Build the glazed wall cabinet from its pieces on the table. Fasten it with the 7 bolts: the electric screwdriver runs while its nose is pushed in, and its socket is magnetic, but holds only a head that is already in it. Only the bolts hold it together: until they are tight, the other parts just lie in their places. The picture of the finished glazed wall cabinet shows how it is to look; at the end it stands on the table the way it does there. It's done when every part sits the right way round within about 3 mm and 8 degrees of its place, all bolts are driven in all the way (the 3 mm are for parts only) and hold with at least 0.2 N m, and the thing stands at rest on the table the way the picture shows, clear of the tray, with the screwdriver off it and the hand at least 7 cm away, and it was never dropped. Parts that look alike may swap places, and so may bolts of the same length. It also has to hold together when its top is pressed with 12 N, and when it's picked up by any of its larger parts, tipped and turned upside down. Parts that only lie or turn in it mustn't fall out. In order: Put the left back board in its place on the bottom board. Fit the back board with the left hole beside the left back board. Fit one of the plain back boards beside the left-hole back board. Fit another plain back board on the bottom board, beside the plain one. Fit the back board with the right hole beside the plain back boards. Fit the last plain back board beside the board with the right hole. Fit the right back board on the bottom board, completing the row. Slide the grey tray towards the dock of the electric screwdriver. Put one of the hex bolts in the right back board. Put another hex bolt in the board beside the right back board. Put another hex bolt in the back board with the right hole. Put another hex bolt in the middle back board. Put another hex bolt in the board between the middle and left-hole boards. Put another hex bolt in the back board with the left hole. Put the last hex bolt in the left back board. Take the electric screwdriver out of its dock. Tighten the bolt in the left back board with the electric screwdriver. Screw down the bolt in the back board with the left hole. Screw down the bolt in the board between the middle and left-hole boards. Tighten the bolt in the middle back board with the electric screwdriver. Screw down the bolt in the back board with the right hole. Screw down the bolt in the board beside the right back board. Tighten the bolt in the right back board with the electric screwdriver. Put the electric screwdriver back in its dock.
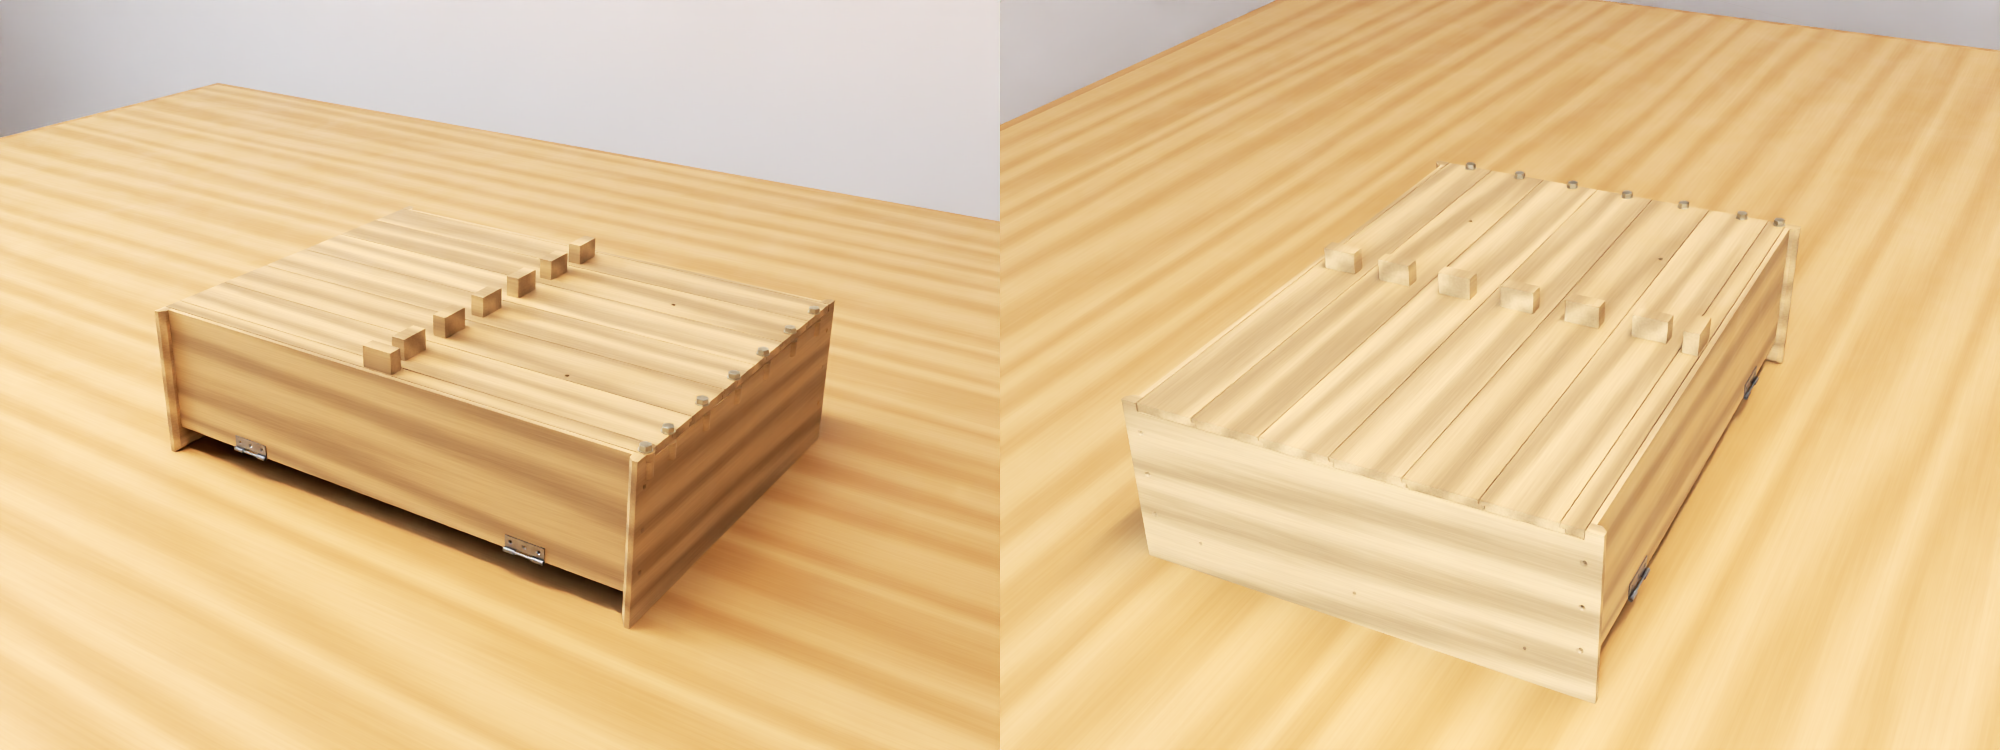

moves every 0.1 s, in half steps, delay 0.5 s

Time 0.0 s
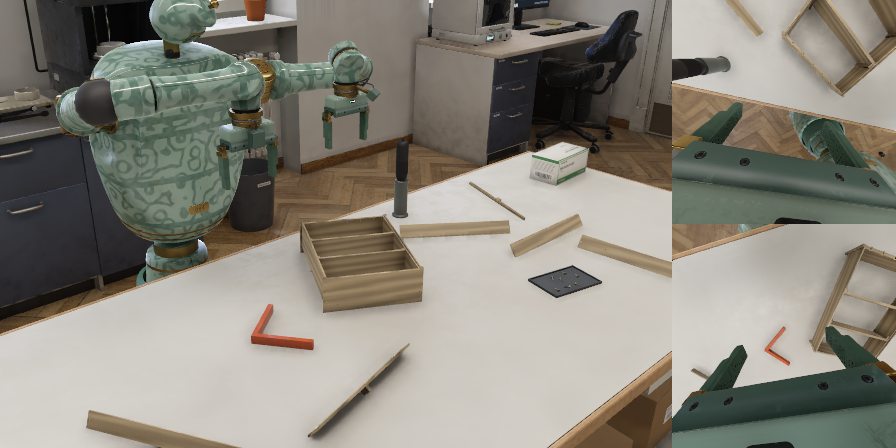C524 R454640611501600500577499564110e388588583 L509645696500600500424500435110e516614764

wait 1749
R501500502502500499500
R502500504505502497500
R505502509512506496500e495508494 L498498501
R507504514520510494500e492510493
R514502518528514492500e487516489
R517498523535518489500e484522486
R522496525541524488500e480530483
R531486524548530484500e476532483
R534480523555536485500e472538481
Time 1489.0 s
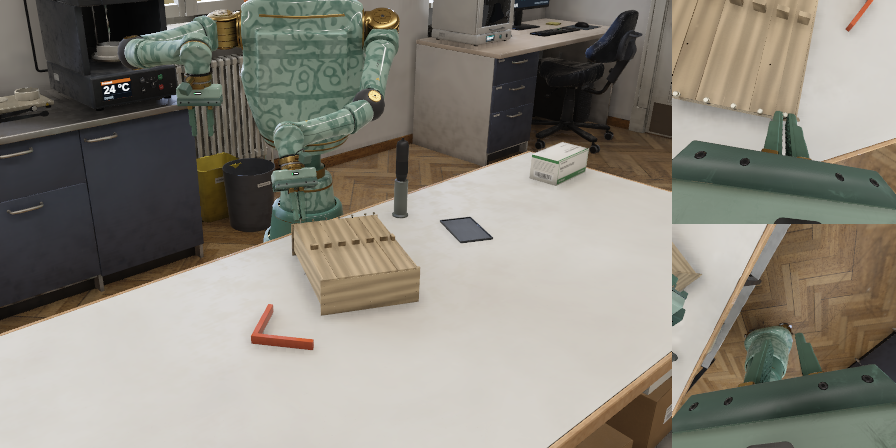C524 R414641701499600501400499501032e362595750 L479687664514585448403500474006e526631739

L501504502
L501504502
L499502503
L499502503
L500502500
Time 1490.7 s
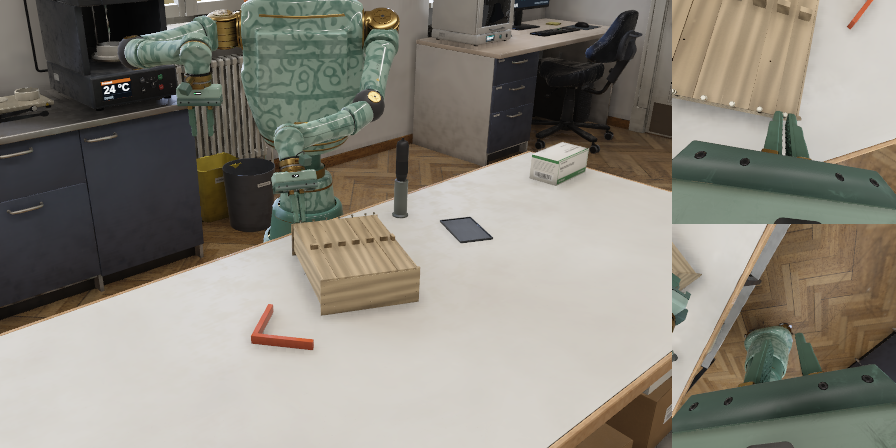C524 R414641701499600501400499501032e362595750 L479688664514584448403500474006e525632740

hold
hold
hold
hold
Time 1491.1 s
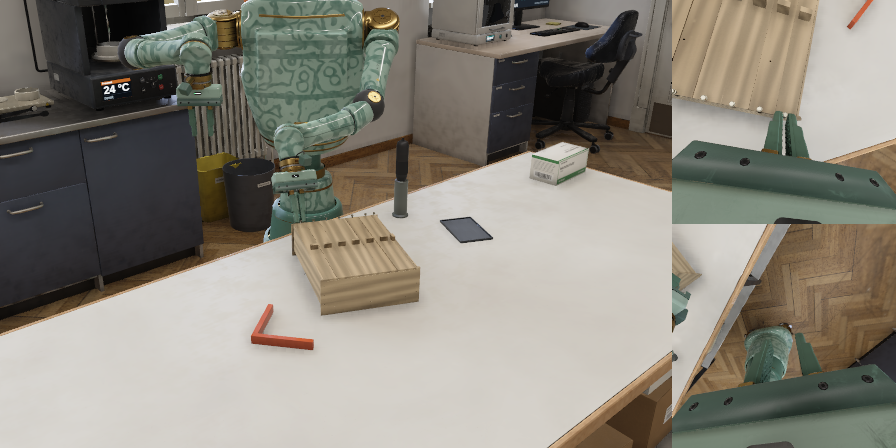C524 R414641701499600501400499501032e362595750 L479688664514584448403500474006e526632740

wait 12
L501500502500500500514
L501500502500500500506
hold
L500498500
hold
hold
hold
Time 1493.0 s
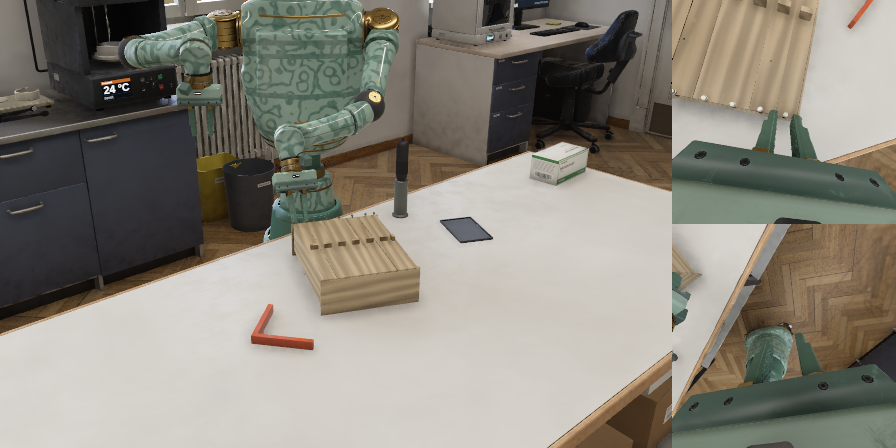C524 R414641701499600501400499501032e362595750 L479688664513585448403499474020e526632740

hold
hold
hold
hold
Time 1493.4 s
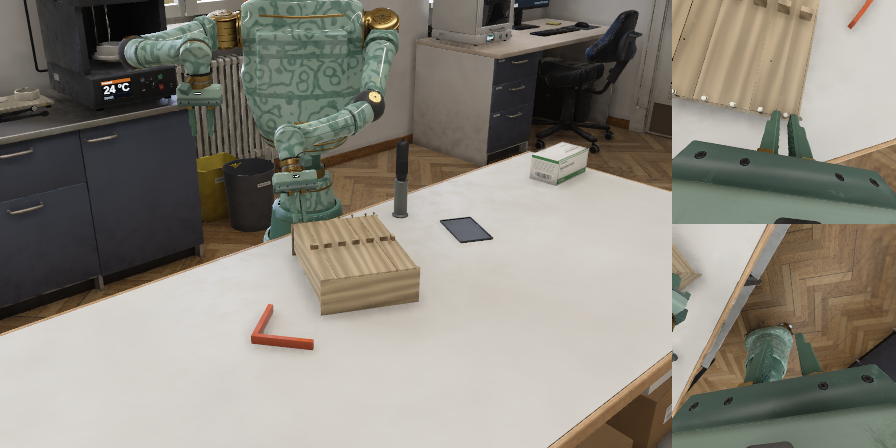C524 R414641701499600501400499501032e362595750 L479688664513585448403500474012e526632740

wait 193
L500496500
L500484500
L501468502e511490490
L505448509504502498500
L507432519508506498508
L516430544515514499500
L525434570522524500516e564508501
L535436583527528500500
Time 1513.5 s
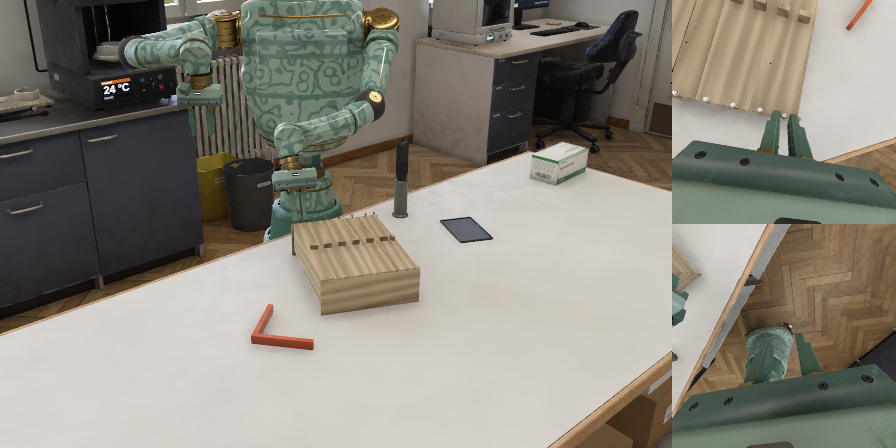C524 R414641701499600501400499501032e362595750 L479686664513585448403499474012e526632740

L540436585529528499510
L537438584530528498500
L535438583530528498510
L533436584530528498500e564438476
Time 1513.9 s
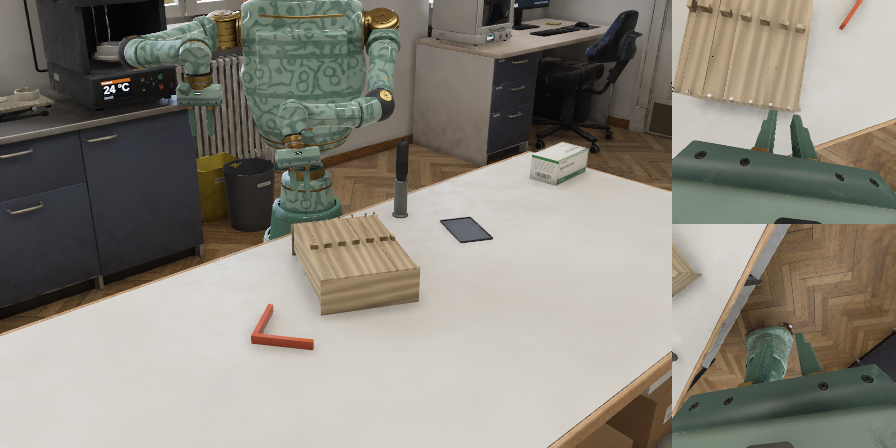C524 R414641701499600501400499501032e362595750 L482671673509589456401502485030e537631738

L535436588530528498508
L536438585529526496500
L530444579528526497504
L523454562524520499500
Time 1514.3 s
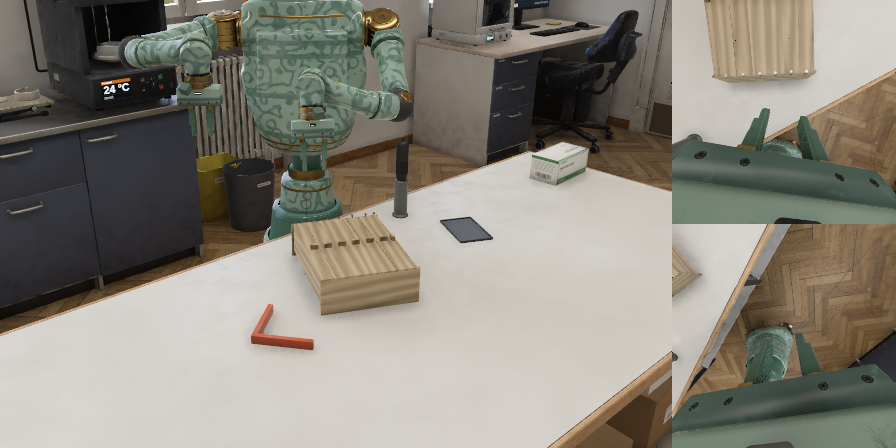C524 R414641701499600501400499501032e362595750 L489659689502596471400503504049e546631739

L517468545520514499500
L511482526511508499500e516466496
hold
hold
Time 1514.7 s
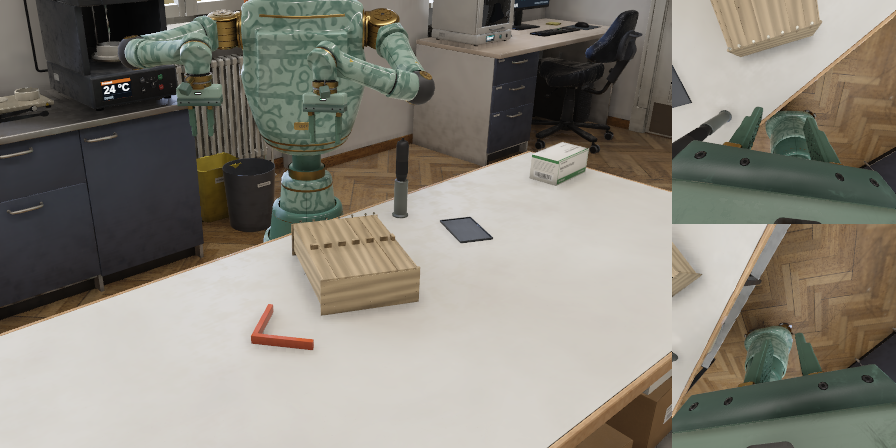C524 R414641701499600501400499501032e362595750 L496646707500599489403503525062e560618734

hold
hold
hold
hold
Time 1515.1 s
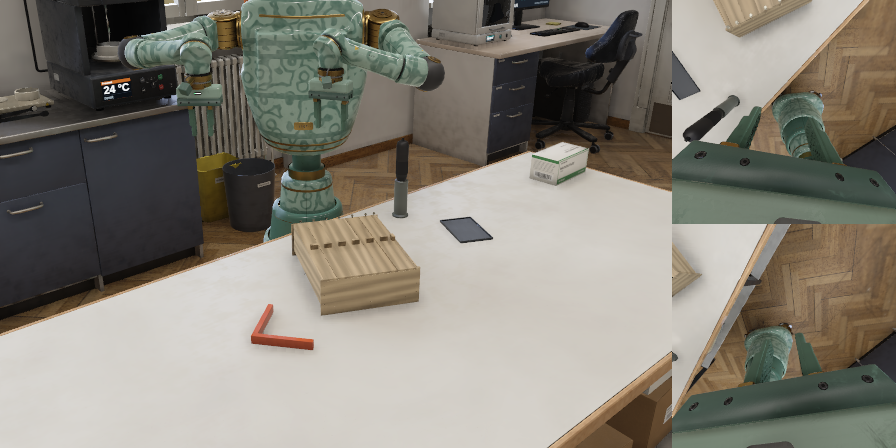C524 R414641701499600501400499501032e362595750 L499640715500600499406500534062e566607733

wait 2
B500501504
B501505516
B501511533
B501516549
B502520560
B502522566
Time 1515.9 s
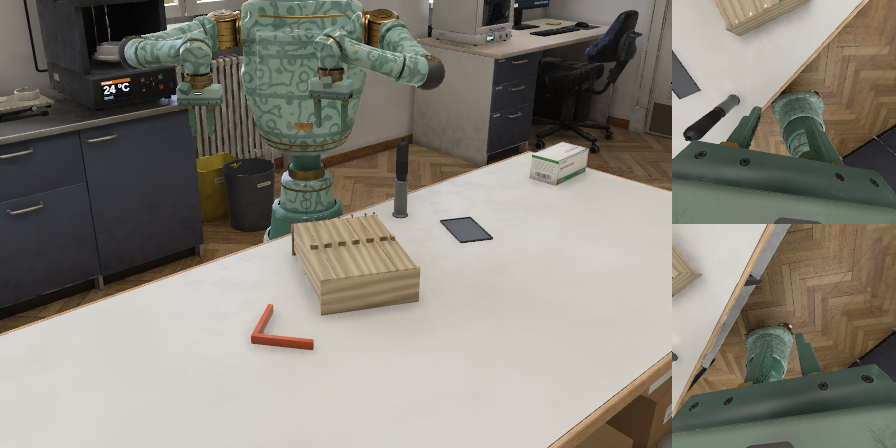C524 R414641701499600501400499501032e363595750 L499640714500600499406500534062e566607733

L499498503 B502522566
B502520561
B502517551
B501512537
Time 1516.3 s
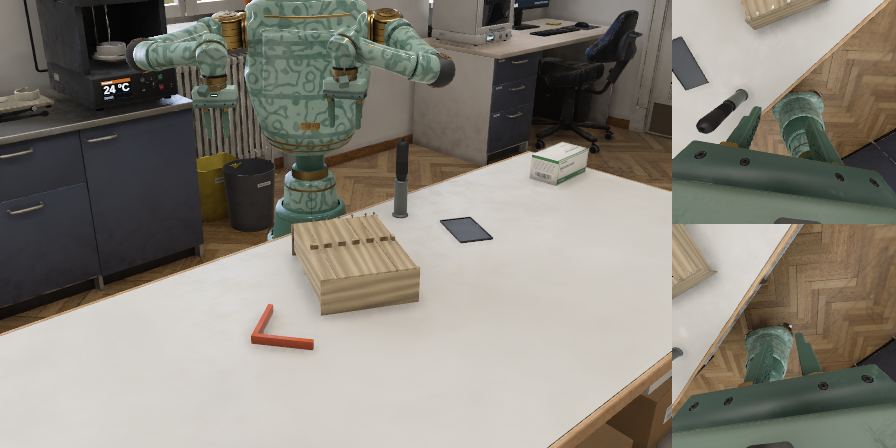C524 R433641694499600501401499490032e379595734 L516641717500600499403500523062e583607745

B500507519
hold
hold
hold
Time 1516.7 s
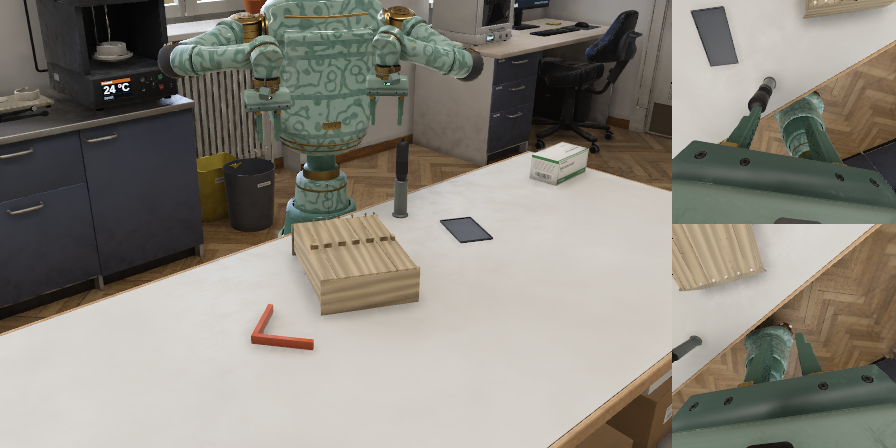C524 R463641687499600501404499473032e399595720 L540640724500600499400500506062e599607760

hold
hold
hold
hold
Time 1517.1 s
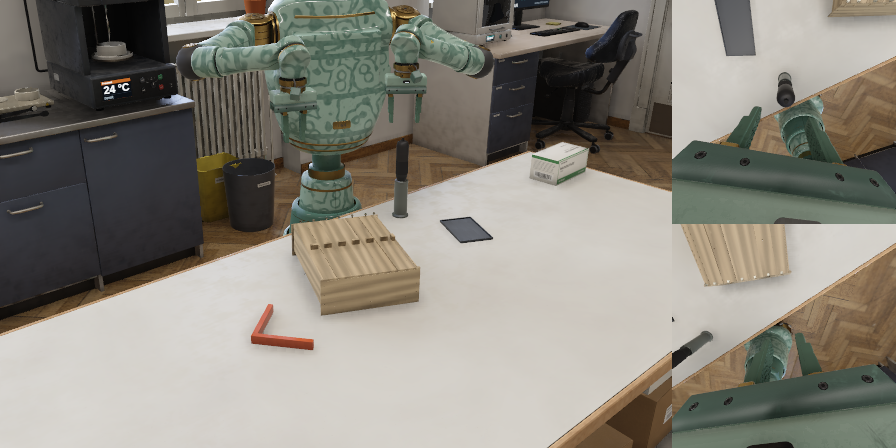C524 R475641687499600501406499467032e409595715 L550640729500600499400500499062e606607769

hold
hold
hold
hold
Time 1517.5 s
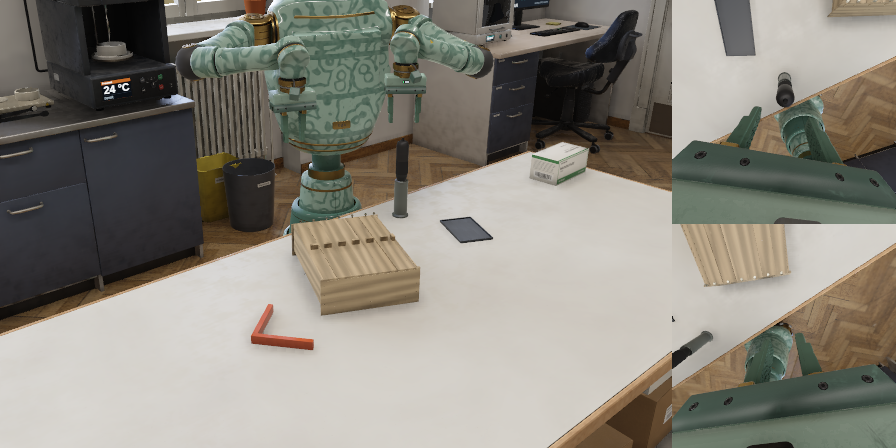C524 R475641686499600501406499467032e409595715 L550640729500600499400500500062e606607769

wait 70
L500504500
L500516496
L499534494
L499552494
L500564496e485560515
L500568496
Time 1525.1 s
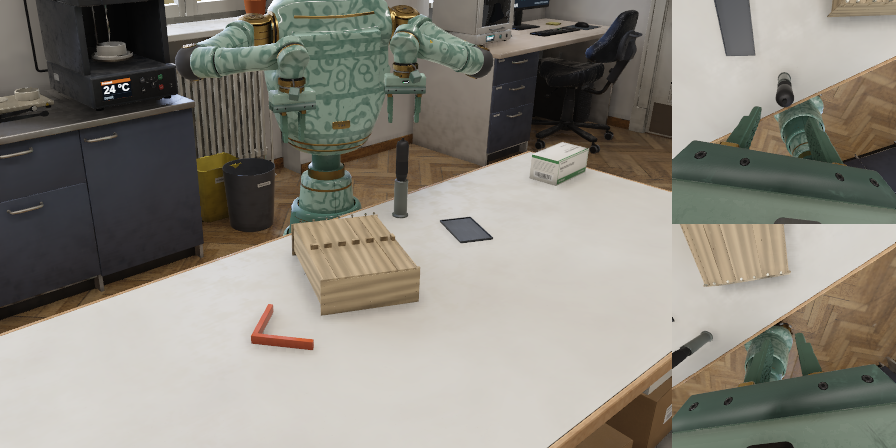C524 R475641686499600501406499467032e409595715 L550641728500600499400500500062e606607769

L499566498
L501560502e484556522
L501550502
L501536502
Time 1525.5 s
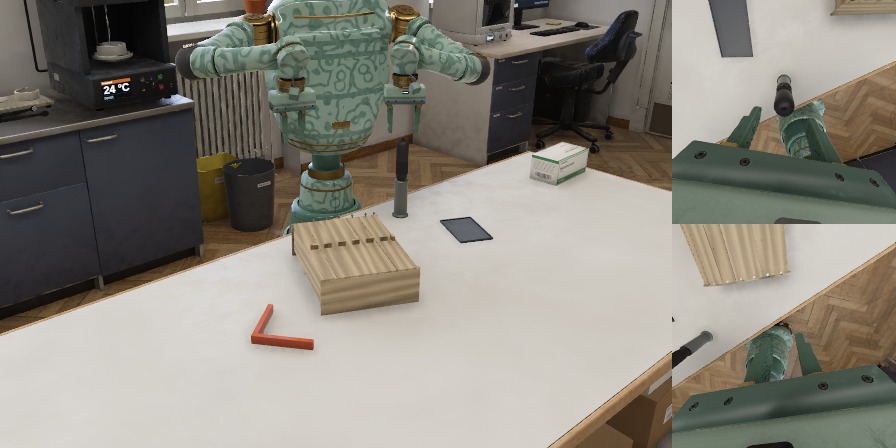C524 R475641686499600501406499467032e409595715 L550649727500600500400500500062e605613769

L501522502
L498516501
L498512501
hold
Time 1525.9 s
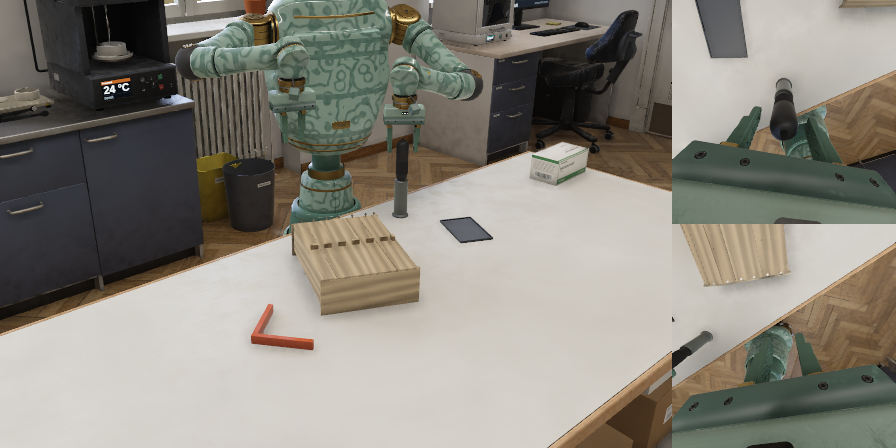C524 R475641686499600501406499467032e409595715 L550663727500600500400500500062e602625774

hold
hold
hold
hold
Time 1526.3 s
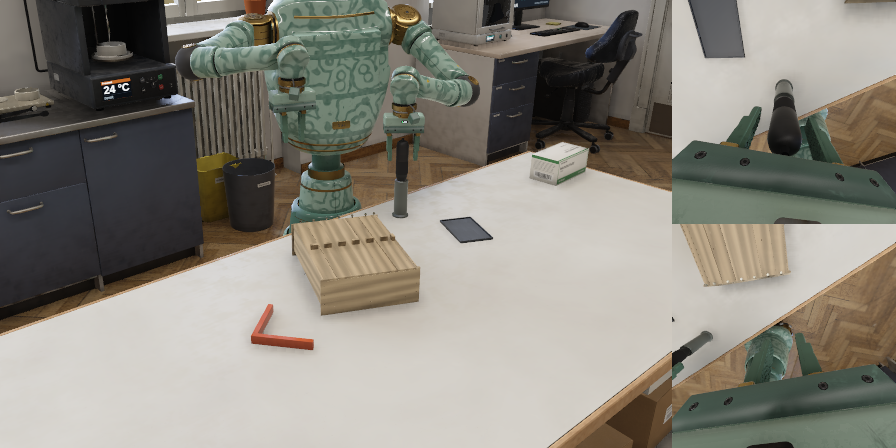C524 R475641687499600501406499467032e409595715 L550668727500600500400500500062e600630776

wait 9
L501498502500500500460
L501498502500500500460
L500500500500500500460
L500500500500500500465
hold
hold
R500502500 L500494500
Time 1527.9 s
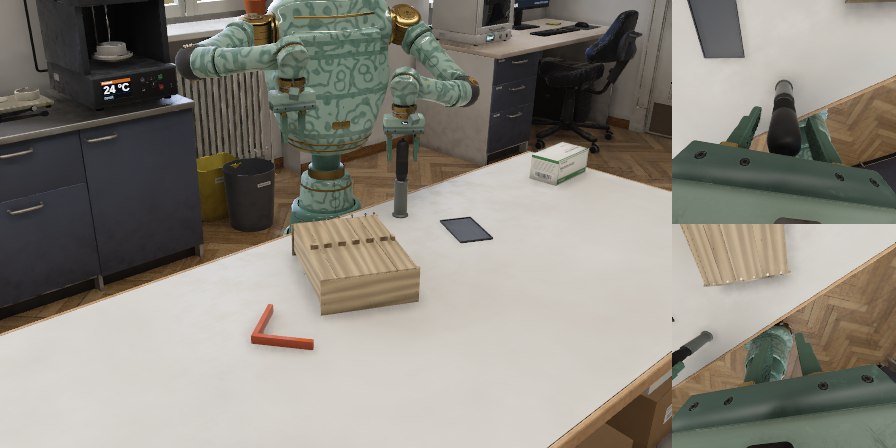C524 R475641686499600501406499467032e409595715 L550668727500600499400500500057e600631776

R499508503500504500500 L500482500
R499514503500506500500 L501462502
R499520503500506500500 L501444502
R501524502500508500500 L500432500e513450477
R501530502500510500500 L500424500
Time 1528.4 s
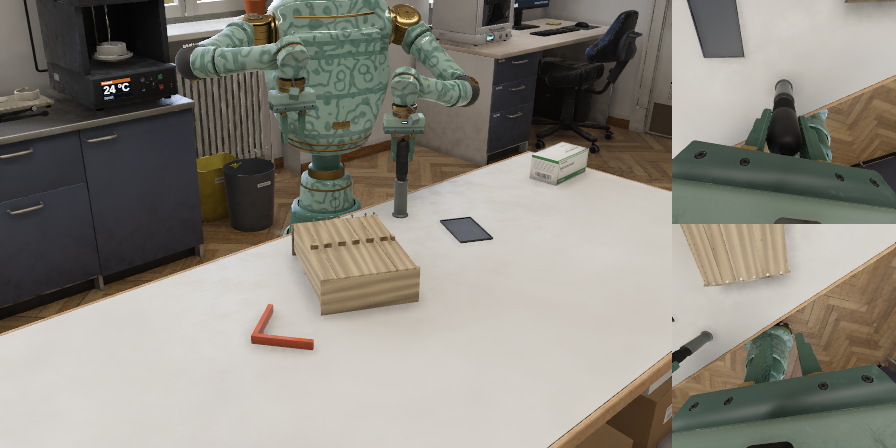C524 R475641686499600501406499467032e409595715 L550668727500600500400500500035e600631776

R501536502499512498500 L500420500
R499540503499514498500 L500420500
R499544503500514500500 L495420498e504434478
R499546503498516501500 L487422498
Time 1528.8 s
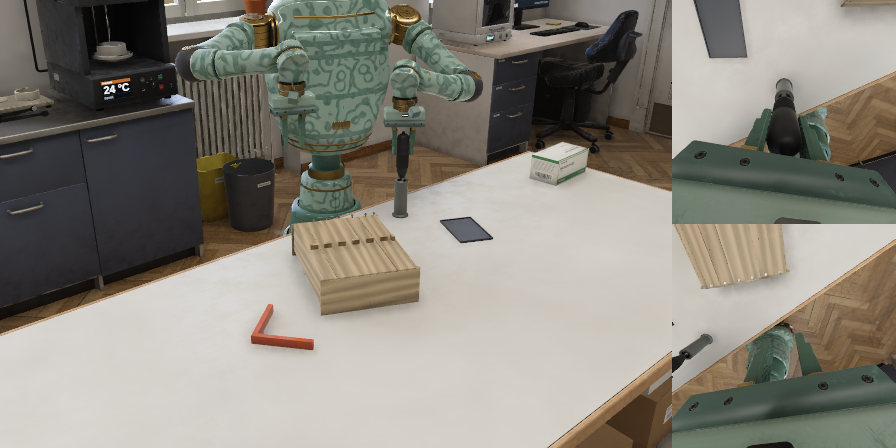C524 R475644687499600501405499470032e409597715 L550662727500600499400500500035e602625774

R501546502497516499500 L466440486500498500500e482432469
R498544501499514498500 L439470469500494500500
R498540501500514500500 L416492456500494500500
R499536498500514500500 L406502454500494500500
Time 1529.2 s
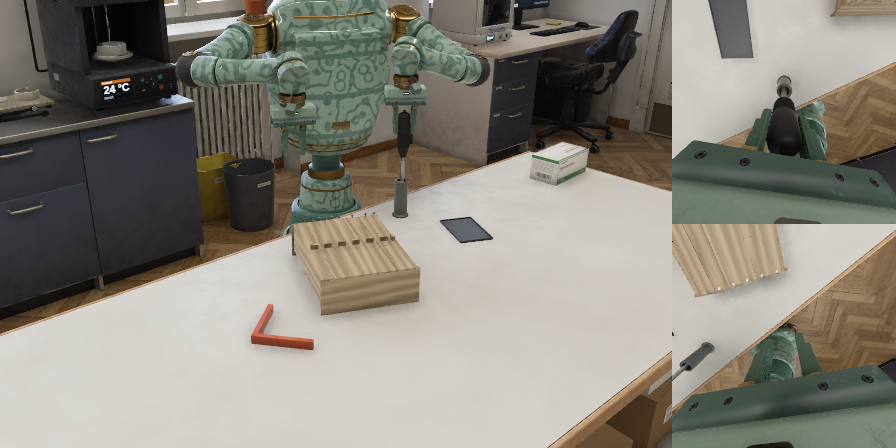C524 R475652687499600501402500478032e409601716 L550646727500600499400500500035e605612769

R502532499499512498500 L409504455498494501500e413504455
R502526504499508498500 L418506459496494502500
R500522504500506500500 L432506465498494501500
R501516502498506501500 L449500472
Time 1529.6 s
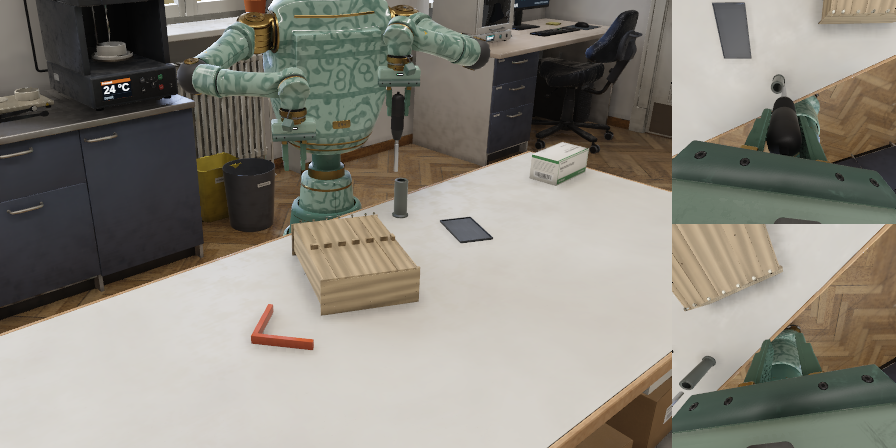C524 R475663687499600501400499491032e409607717 L541634722500600500400500497035e596598759

R501512502 L467498484498498501500
R501504502500502500500 L486498494
hold
hold
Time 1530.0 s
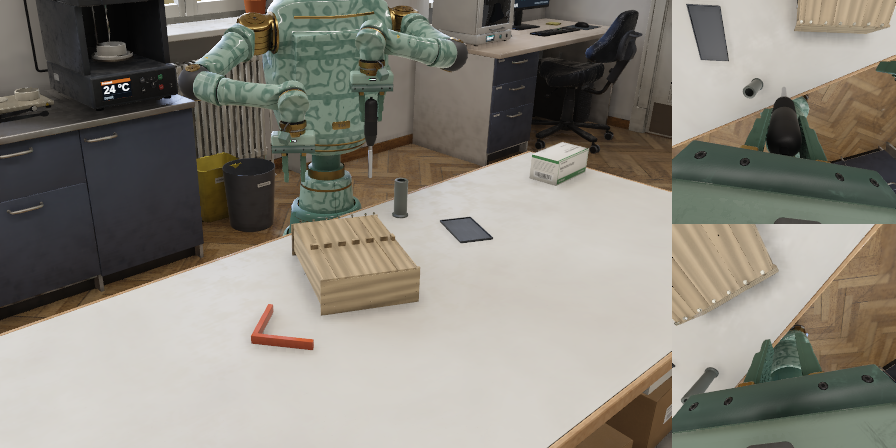C524 R475669687500600501400500498032e409610718 L524636714500600500400500493035e582599753

hold
hold
hold
hold
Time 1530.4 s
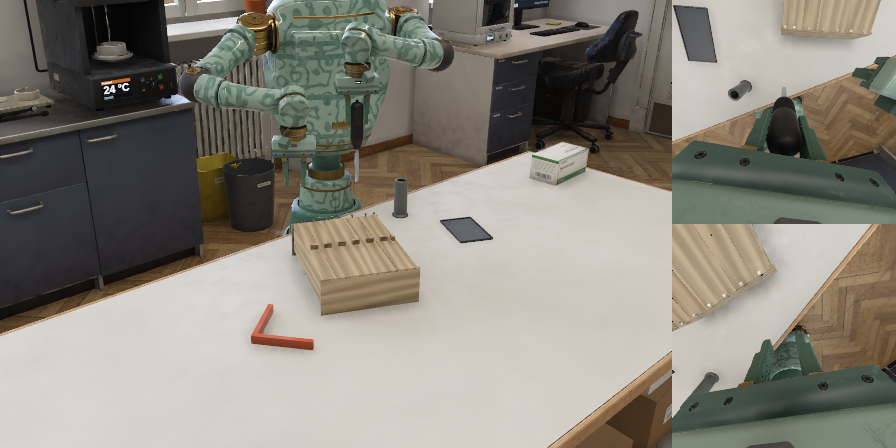C524 R475672687500600501400500501032e410611718 L516636710500600500400500491035e574598750

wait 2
B502499499
B505496497
B508493494
B512491492
R498500501 B515489490
B518486488
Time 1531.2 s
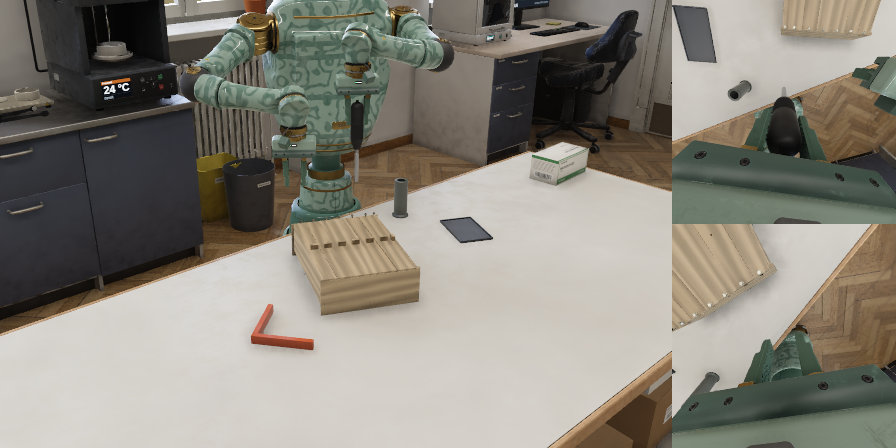C524 R475671687499600501400499502032e409611718 L516636710500600500400500491035e574598750

B521484486
B522483485
B524481484
B525480484
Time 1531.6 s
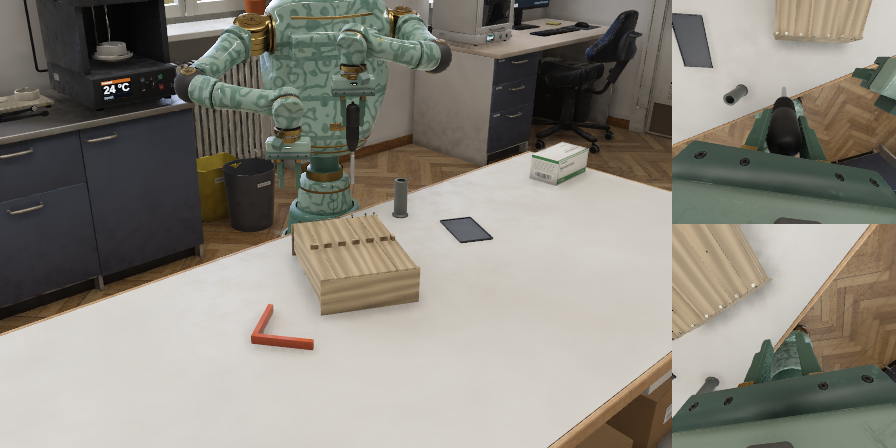C524 R470672681500600501400499504032e405611714 L512636703500600500400500494035e571598742

B525480483
B525480483
B525481484
B524482484
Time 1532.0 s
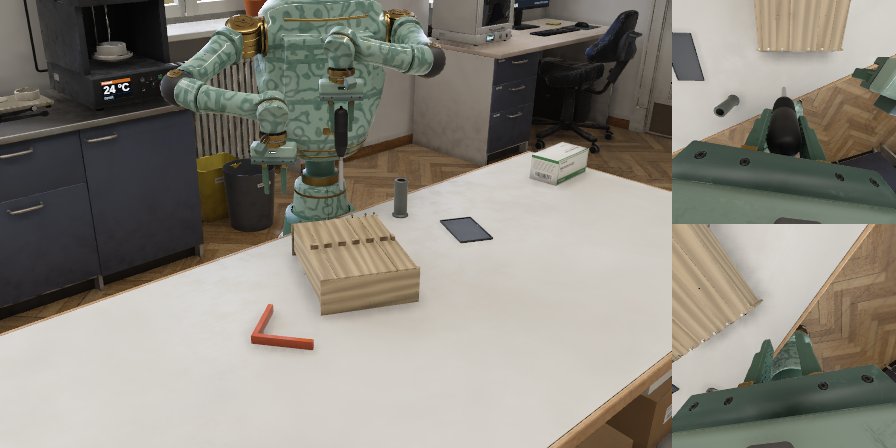C524 R460672671500600501400499508032e397611707 L503636691500600500400500498035e563598728

B522483485
B520484487
B517486489
B514489490
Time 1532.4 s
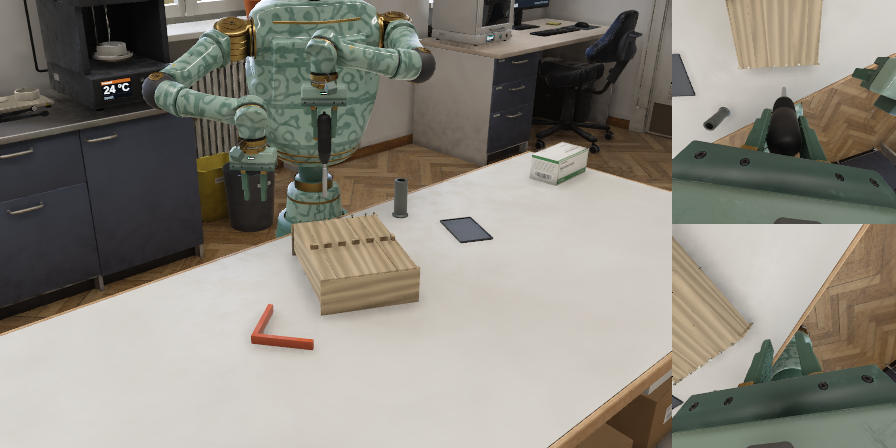C524 R450672662500600501401500512032e389611701 L493636680500600500400500502035e557598716

B512491492
B508494495
B504497497
hold
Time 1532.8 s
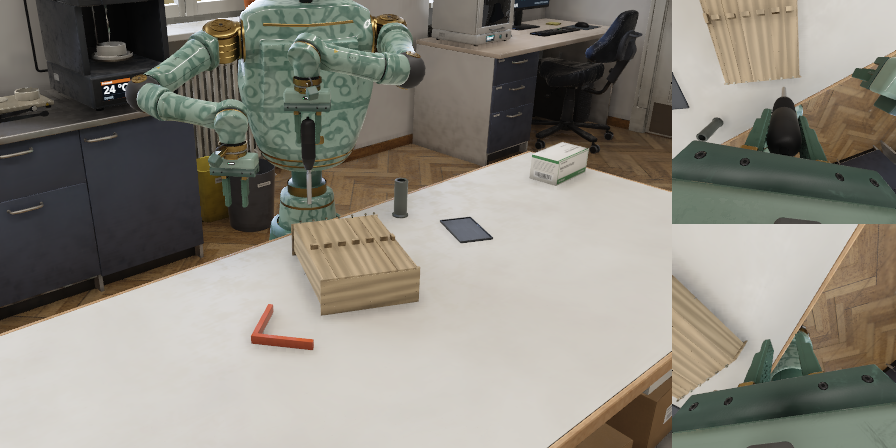C524 R439672653500600501401500517032e380611694 L484636669500600500400500506035e548598702

hold
hold
hold
hold
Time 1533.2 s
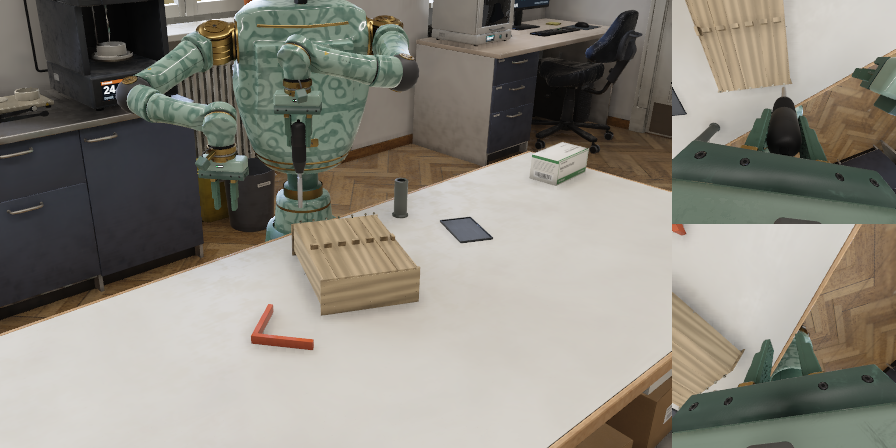C524 R434672648500600501402500519032e375611691 L479636664500600500400500509035e543598694

hold
hold
hold
hold
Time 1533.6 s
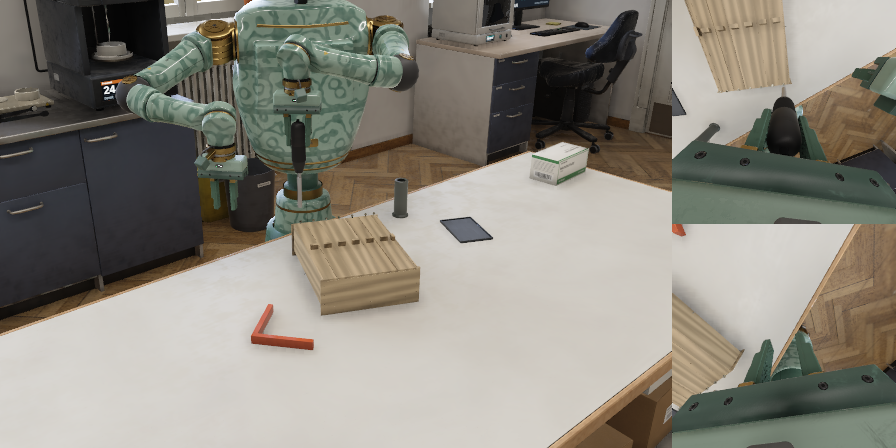C524 R434672649500600501402500519032e375611691 L479636664500600500400500509035e543598694

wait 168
R504500500502504499497
R519500497504512495507 L501498502500496500500
R537502492509524491494 L501500502500492500500
R554504487512536489500 L503502501500490500500
R570504484517544484491 L503502501500488500500
R581502478518550482500 L504502503500486500500
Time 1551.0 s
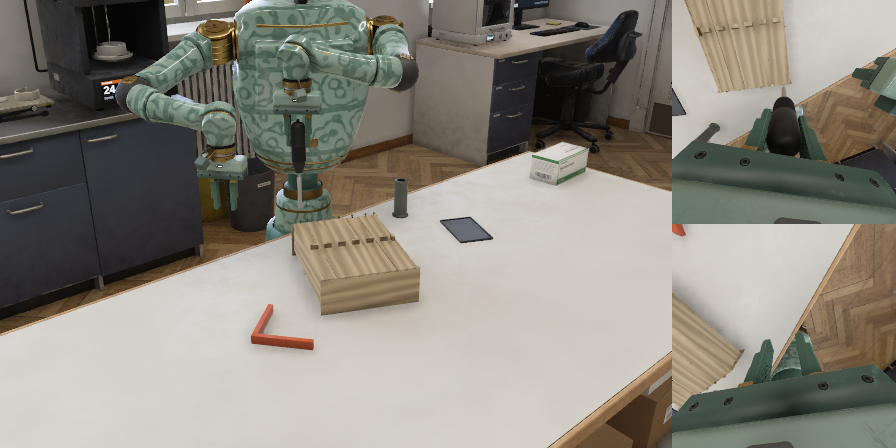C524 R434672649500600501402500519031e375611691 L479636664500600500400500509035e543598694

R586500475519554481493 L504502503500484500500
R588500474519556481500 L505504502500484500500
R587502472519556481492 L505504502500484500500
R586504471519556481500 L504504503500482500500
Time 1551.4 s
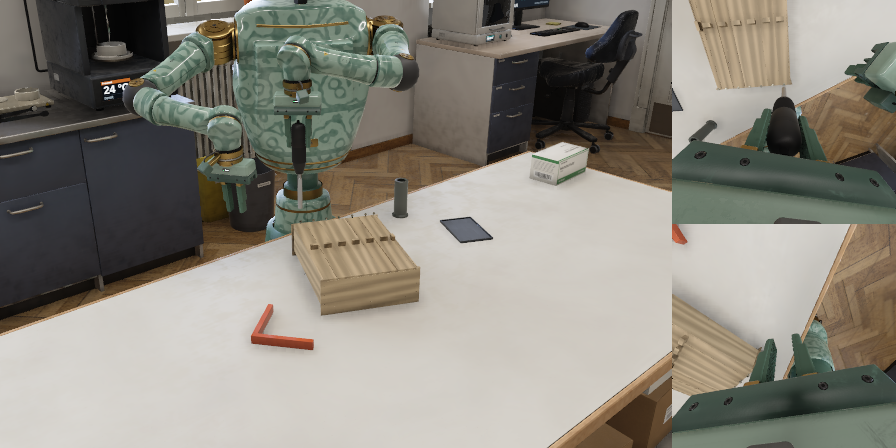C524 R443673646507599508408504539016e380612688 L479637664500600500400500503035e543598694

R584506470518556479500 L503502501500482500500
R577514471518554479500 L503502501500482500500
R564526476514544484500 L503502501500482500500
R542538485509528491500 L503504501500482500500
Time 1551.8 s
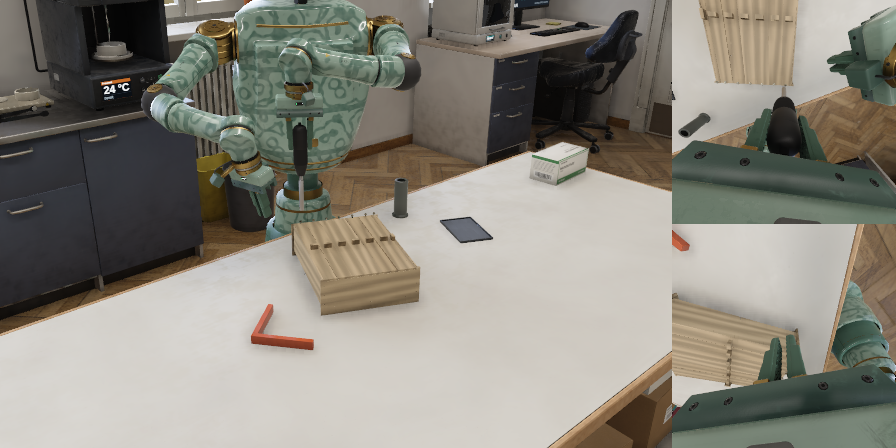C524 R461673641526595516431506572000e393614682 L480639664500600500400500491035e544598694

R521546493504514495500 L503504501500484500500e503508501
R507546496 L502504504500484500500
R502540499497502499500 L502504504500482500500
R498524501 L505502502498482501500
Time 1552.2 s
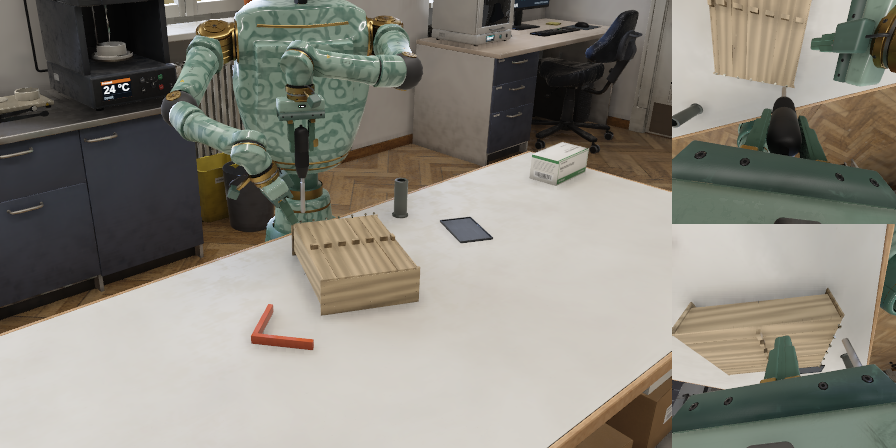C524 R478676634545588516465501594000e405618680 L481640664500600500403500478035e545597694

R499514503 L505502502500486500500
R499508503 L504502503500488500500
R499506503 L501502502500488500500
R498506501 L501502502500490500500
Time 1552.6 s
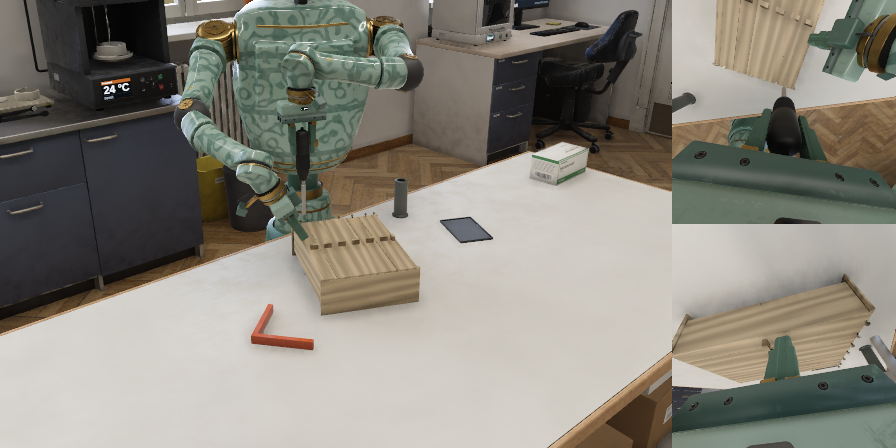C524 R483685632549586515474498597000e412623681 L481641664500600500406500465035e546598694

R500508500 L500500500500492500500
hold
hold
hold
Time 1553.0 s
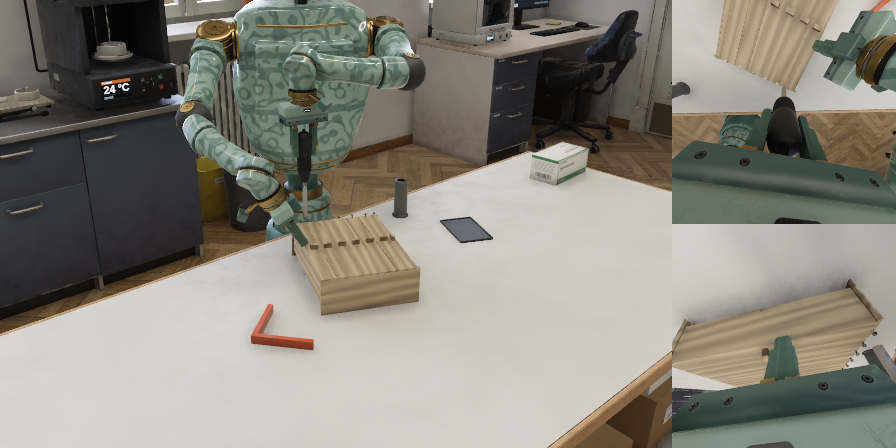C524 R483688633549586513475500597000e413625682 L482643664500600500411500454035e548598694

R501508502
hold
hold
hold
hold
